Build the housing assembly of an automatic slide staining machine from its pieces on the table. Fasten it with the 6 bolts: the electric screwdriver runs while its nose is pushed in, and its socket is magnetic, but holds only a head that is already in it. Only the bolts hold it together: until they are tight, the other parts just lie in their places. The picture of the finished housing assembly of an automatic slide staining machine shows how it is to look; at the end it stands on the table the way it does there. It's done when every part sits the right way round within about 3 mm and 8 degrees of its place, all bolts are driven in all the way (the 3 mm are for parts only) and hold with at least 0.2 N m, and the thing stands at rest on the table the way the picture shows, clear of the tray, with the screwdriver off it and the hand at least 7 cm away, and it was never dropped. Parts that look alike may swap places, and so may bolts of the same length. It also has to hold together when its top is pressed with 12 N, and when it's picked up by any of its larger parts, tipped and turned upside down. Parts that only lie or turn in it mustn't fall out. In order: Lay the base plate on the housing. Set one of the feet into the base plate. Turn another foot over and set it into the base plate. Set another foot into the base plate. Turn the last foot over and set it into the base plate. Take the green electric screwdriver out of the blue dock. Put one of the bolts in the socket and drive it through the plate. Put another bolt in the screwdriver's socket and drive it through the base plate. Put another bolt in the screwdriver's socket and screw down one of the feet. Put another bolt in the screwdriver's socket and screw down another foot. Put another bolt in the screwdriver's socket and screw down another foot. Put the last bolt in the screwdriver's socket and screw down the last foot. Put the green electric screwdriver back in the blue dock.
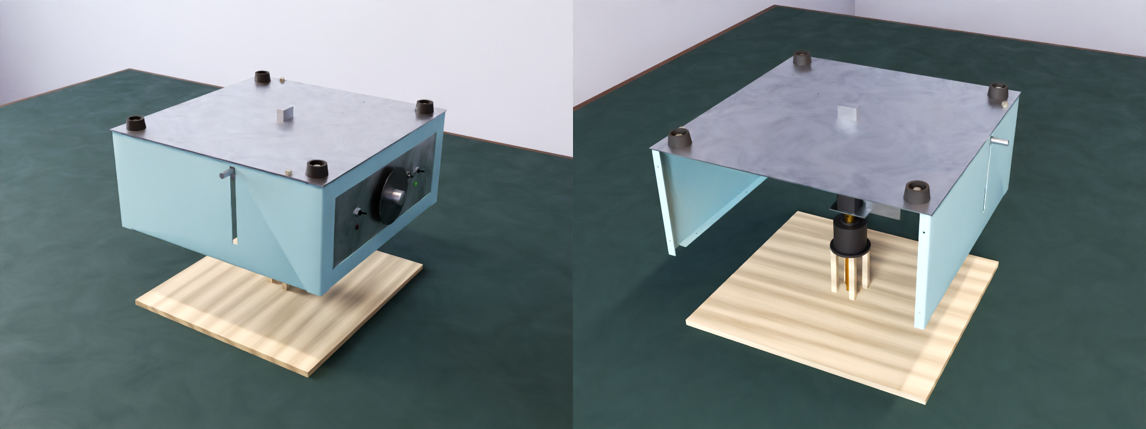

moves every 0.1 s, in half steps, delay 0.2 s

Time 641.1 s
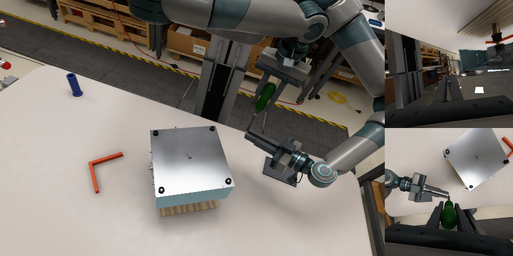C551 R571616371499600501417499556035e487544373 L573652370430521568431500428011e680599371

R432460509 L593548490432518498503
R394470511 L596556493418526495500
R372486514 L594558491413534495496
R369502513 L589556489414540490500
R384514511500500500500 L586552488416546489500
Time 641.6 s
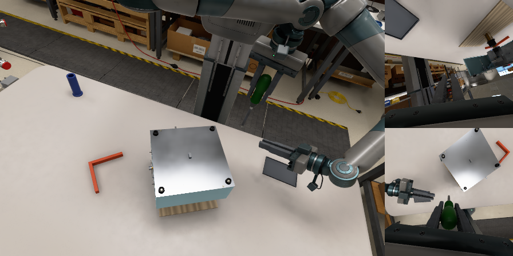C551 R563609371500600500417500556035e478539375 L590660366436544562424476439014e689590375

R416522507 L585548491418550486500
R448524504 L587546490421556483500
R476524504 L588544492426558479500
R490520502 L589544491430562473500
R494512502 L592548492436564470500
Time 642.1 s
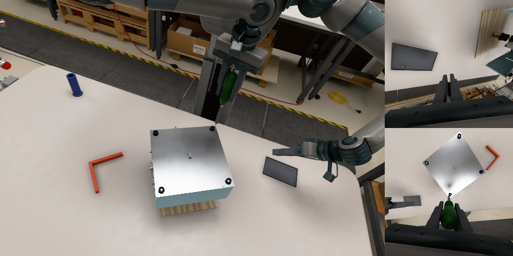C551 R541612373500600500417500556035e456542381 L609672363459581541409459489009e698579382

R496504502 L593550490443562467500
L589554489452558468500
L578552489462548470500
L559548495476532478500
L536540498486518486500
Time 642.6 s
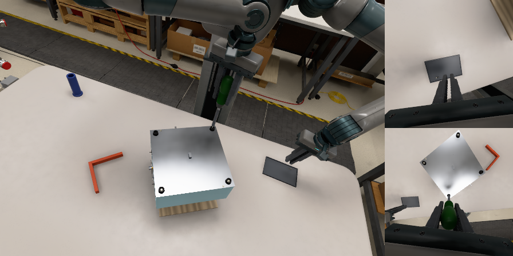C551 R539615373500600500417500556035e455544381 L628683361489599510412486545009e702575387

L518532501
L507522501e494508492
L502512504
hold
hold
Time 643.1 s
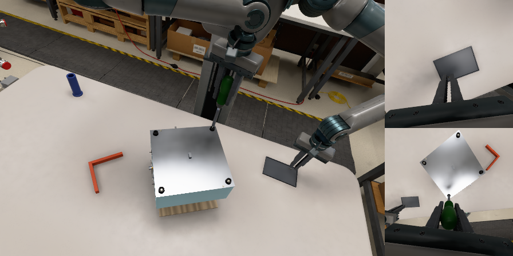C551 R539615373500600500417500556035e455544381 L636692360500600500419500558009e702577387

hold
hold
hold
hold
hold
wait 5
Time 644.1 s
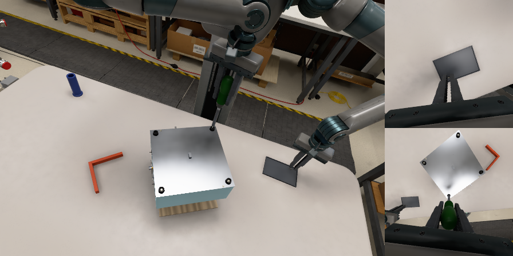C551 R539615373500600500417500556035e455544381 L636693360500600500419500558009e702577387

hold
hold
hold
hold
hold
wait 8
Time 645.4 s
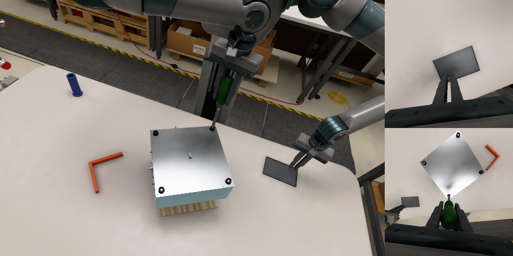C551 R539615373500600500417500556035e455544381 L636693360500600500419500558009e702577387

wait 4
R500498504
R500500506
R500502506
R500504506
R500506504
R500508504
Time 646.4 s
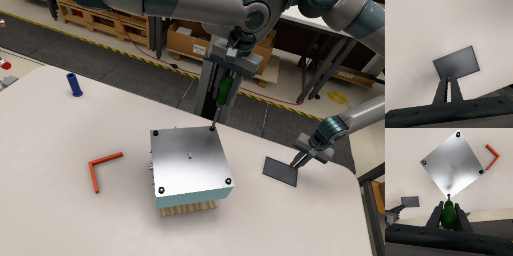C551 R540616373500600500417500556035e455545381 L636693360500600500419500558009e702577387

R499508503
R499506503
R499504503
R498504501
R498504501
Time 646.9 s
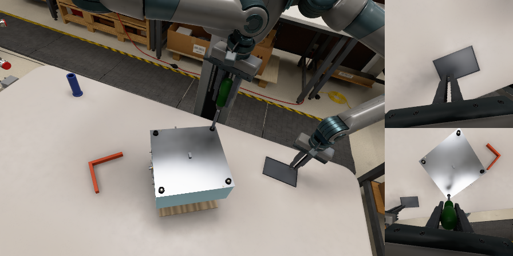C551 R540618373500600500417500556035e456546381 L636693360500600500419500558009e702577387

R498504501
R499504503
R499504503
hold
R499496503
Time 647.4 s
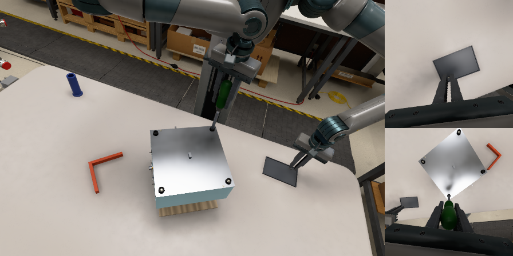C551 R540619373500600500417500556035e456547381 L636693360500600500419500558009e702577387

hold
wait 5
R499498503
R499502503
R499506503
R499510503
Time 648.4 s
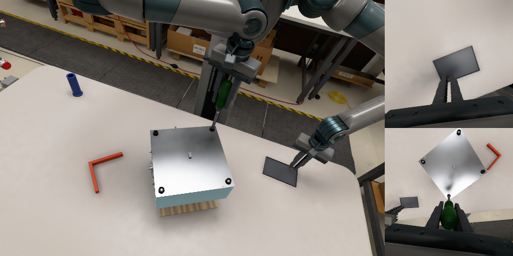C551 R540619373500600501417500556035e456547381 L636693360500600500419500558009e702577387

R499512503
R499508503
hold
R497506503
hold
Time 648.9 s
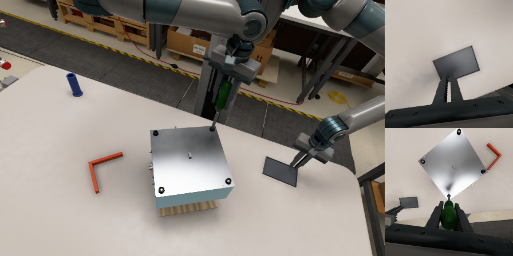C551 R540620373500600500417499556035e456548381 L636693360500600500419500558009e702577387

R497508503
hold
hold
hold
R499508503
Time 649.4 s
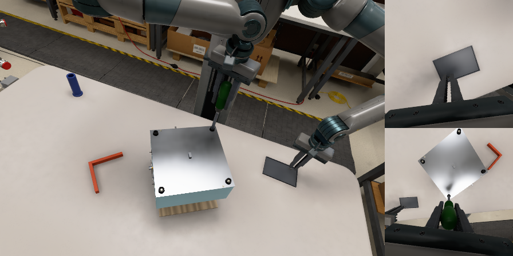C551 R540620373500600500417500556035e456548381 L636693360500600500419500558009e702577387

hold
hold
hold
R499508503
hold
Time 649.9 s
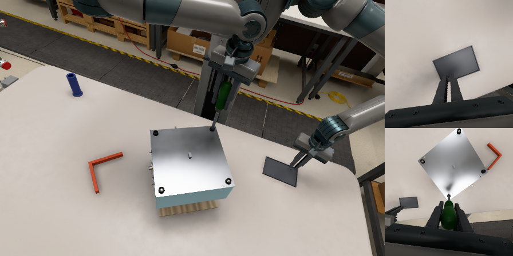C551 R540620373500600500417500556035e456548381 L636693360500600500419500558009e702577387

hold
hold
R499508503
hold
hold
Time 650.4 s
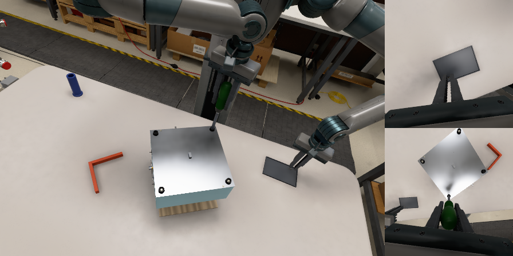C551 R540621373500600500417499556035e456548381 L636693360500600500419500558009e702577387

R497508503
hold
hold
R499508503
hold
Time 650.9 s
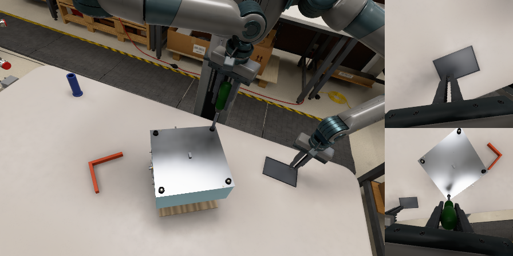C551 R540621373500600500417500556035e456548381 L637693360500600500419500558009e702577387

hold
hold
hold
hold
R499508503
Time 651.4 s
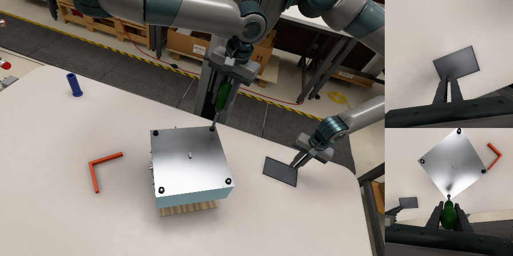C551 R540621373500600500417499556035e456549381 L637693360500600500419500558009e702577387

hold
hold
hold
R497508503
hold
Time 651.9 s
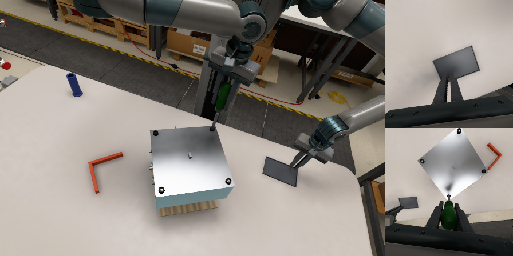C551 R540621373500600500417499556035e456549381 L636693360500600500419500558009e702577387

hold
R499508503
hold
hold
hold
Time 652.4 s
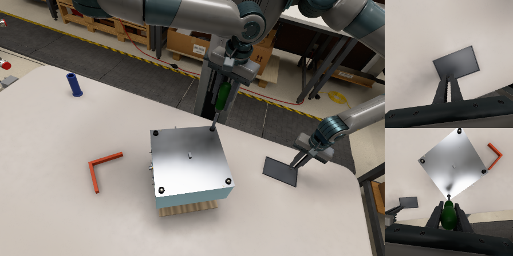C551 R540621373500600500417500556035e456549381 L636693360500600500419500558009e702577387

hold
hold
hold
hold
hold
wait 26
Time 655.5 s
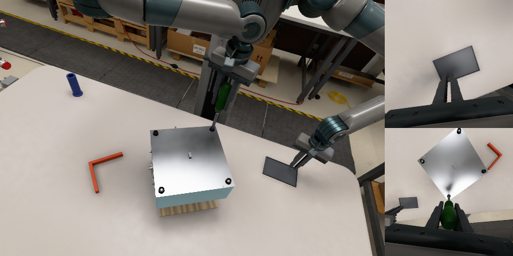C551 R540621373500600500417499556035e456549381 L636693360500600500419500558009e702577387

hold
hold
hold
hold
hold
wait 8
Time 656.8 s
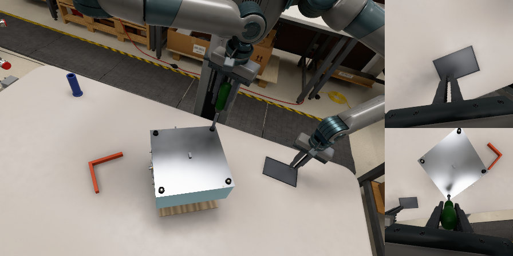C551 R540621373500600500417499556035e456549381 L636693360500600500419500558009e702577387

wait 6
R499504503 L499502503500500500509
R497490503 L500516504
R497474503 L500530506500502500503
R497456503 L501538508
R497442503 L501536508
R500440504 L501528508
R498452505 L500520504
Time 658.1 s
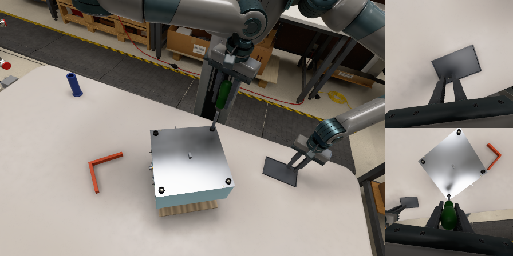C551 R540618373500600501417500556035e455547381 L637697361500600500419500559020e701580386

R500470504 L499510503
hold
hold
hold
R499496503
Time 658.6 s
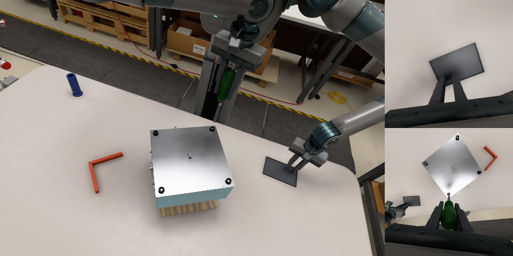C551 R540610373500600500417500556035e455541382 L637701361500600500419500559020e700582386

hold
L499498503500500500480
hold
hold
L498494501
L497484497
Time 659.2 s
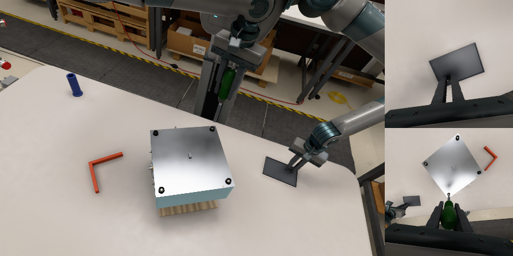C551 R540609373500600500417500556035e455541382 L637701361500600500419500559013e700582386

L495488493
L494500492
L493510494
L496508495
hold
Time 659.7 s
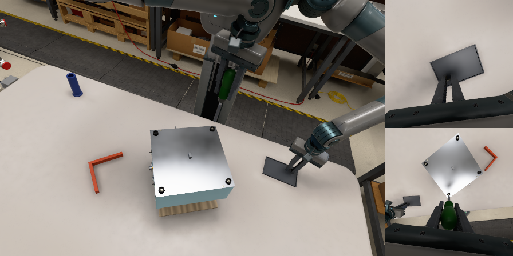C551 R540609373500600500417500556035e455541382 L636700360500600500419500559013e700582386

hold
hold
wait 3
L499498503498500501515
L499498503498500501507
hold
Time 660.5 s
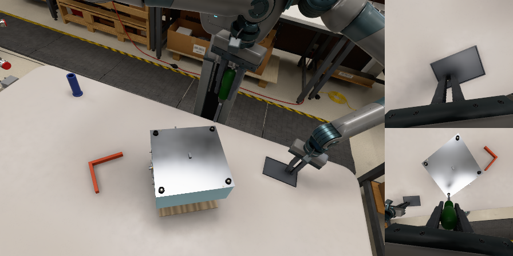C551 R540610373500600500417500556035e455541382 L636701359500600500419500559013e699583385

hold
hold
L499488503
L499474503
L500448504500506500500
L500424504500512500503
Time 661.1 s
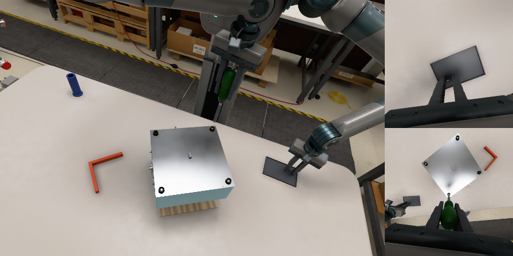C551 R540610373500600500417500556035e455541382 L636701360500600500419500559020e699583385

L498400505500522500500
L498382505500532500492
L498372505501542502500
L500366504503548501500
L502364504501552502500
